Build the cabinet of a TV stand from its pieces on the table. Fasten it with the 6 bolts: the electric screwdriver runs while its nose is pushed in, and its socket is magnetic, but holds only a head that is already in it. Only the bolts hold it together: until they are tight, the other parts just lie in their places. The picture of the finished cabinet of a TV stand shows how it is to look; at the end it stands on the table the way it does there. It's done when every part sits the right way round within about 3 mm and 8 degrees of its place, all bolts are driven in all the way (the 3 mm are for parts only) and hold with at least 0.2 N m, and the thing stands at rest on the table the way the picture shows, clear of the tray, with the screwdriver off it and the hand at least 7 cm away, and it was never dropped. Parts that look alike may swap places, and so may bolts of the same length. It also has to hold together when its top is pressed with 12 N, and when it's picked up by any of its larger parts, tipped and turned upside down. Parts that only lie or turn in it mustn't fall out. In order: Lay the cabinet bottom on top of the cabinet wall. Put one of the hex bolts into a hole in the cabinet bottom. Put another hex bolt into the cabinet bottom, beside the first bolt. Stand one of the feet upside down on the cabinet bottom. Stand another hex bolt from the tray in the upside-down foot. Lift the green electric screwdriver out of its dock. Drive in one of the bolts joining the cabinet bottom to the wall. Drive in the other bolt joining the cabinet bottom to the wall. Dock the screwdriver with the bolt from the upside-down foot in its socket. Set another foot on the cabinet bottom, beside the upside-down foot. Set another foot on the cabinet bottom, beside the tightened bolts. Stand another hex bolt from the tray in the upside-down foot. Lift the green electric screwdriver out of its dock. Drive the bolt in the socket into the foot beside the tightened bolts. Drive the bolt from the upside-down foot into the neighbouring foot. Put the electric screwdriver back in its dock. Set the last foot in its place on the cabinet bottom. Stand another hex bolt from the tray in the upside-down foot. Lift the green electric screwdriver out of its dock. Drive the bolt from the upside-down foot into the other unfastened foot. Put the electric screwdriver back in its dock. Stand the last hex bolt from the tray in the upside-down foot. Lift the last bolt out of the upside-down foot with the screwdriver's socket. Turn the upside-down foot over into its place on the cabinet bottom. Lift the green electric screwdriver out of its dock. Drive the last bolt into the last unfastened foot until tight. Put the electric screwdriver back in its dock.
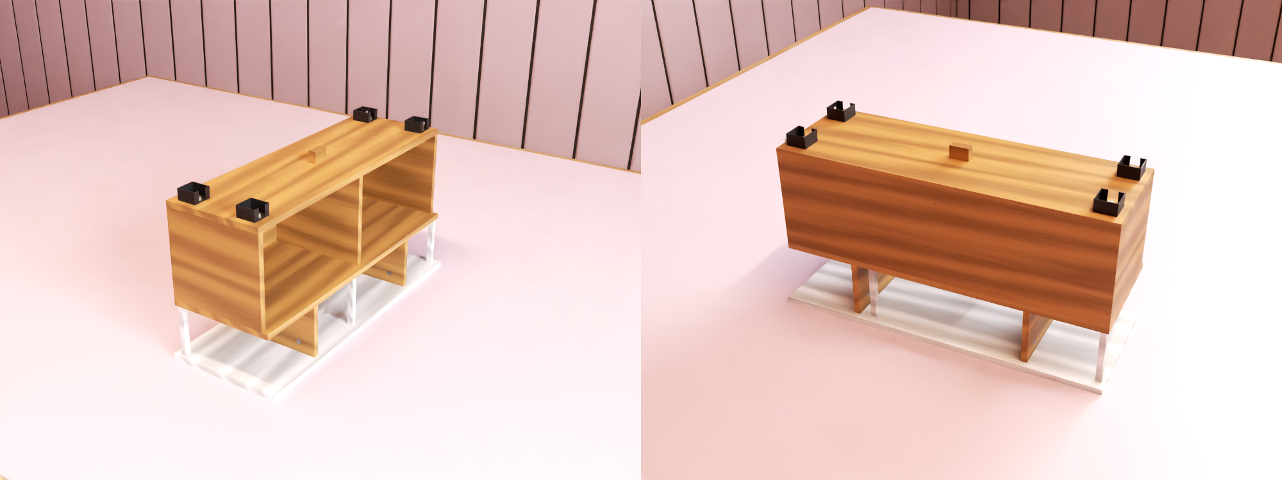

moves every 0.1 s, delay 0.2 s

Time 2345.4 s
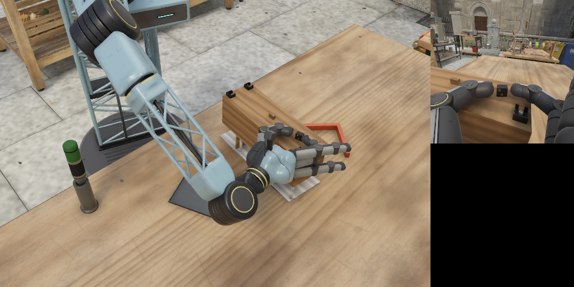C545 R553672432562502579579497438026t500474657i530622659m500523660r470622659e442611449

hold
R499497498498500502500
R498494496495500504500
R498491497488500508500
R499493500482500512500
R500491501478500515500
R501493502477500516500
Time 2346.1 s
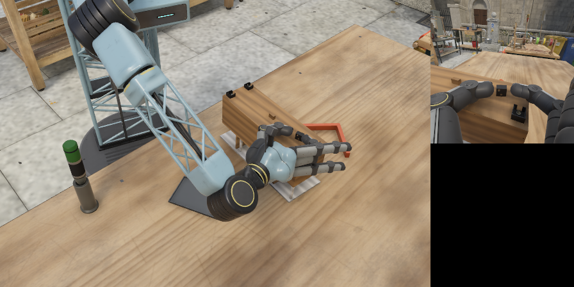C545 R553670431561515578579497439026t500474657i530622659m500523660r470622659e442598451

R502493502475501517500
R503494503474501517500i500503497r500502498
R503494504474500517500m500499500
R503495505475500518500t500501500i500501499m500498500r500500499e529442542
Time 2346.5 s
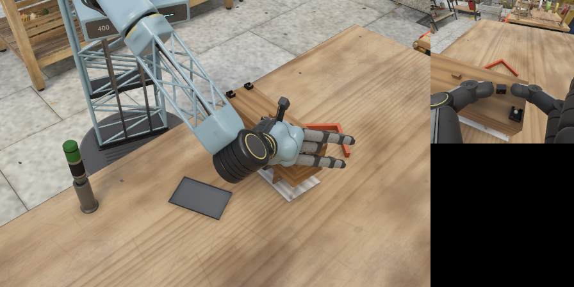C545 R553669432554552566579495439026t500474657i530622659m500523660r470622659e447572461

R504496505474500518500i500499500r500499500
R504495506474500518500i500499501
R504497506474501518500t500501500r500501499
R504498506474501518500t500501500m500499500e532465547
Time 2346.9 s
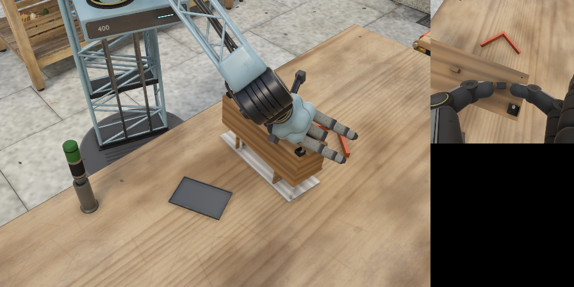C545 R554668433538582542580493441024t500475657i530619662m500522660r470618663e459551478

R505498506474500518500i500501499e526474541
R504499505474500518500t500501500e525481536
R505501505474500518500t500501500m500499500e527488533
R505503507474500518500i500505495m500500501r500505496e530493531
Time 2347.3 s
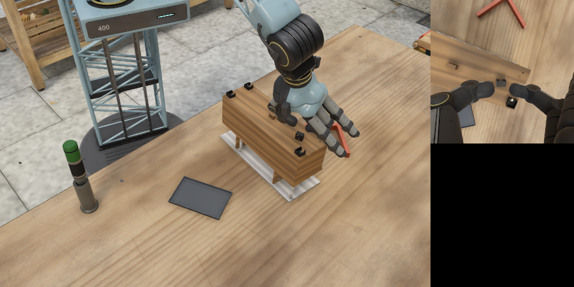C545 R555667434516598510581493442022t500476658i530619662m500521660r470616665e469540494

R504504506475501518500e532499530
R503504504476501517500i500505496r500505496e534504528
R503505503478500515500r500505496e535508526
R502507503481500514500m500500499r500505495
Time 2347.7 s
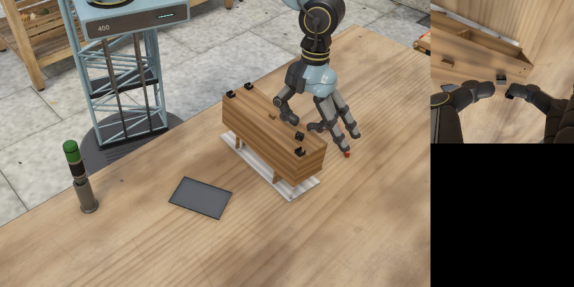C545 R555668435492597477582493443022t500476658i530623658m500521661r470619662e481539505

R501509501487500509500
R500512499493500505500r500504496
R498510498
R498505499
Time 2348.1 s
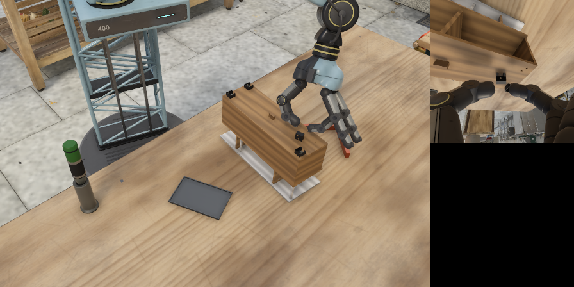C545 R556671435478587456583494445021t500476658i530625657m500521660r470620661e491542512

R500501501
hold
Rr500505496
hold
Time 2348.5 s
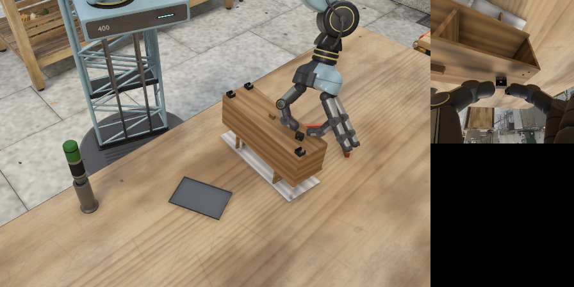C545 R556673435477586455583494445021t500476658i530625657m500521660r470621660e492543512

hold
Rr500501499
hold
hold
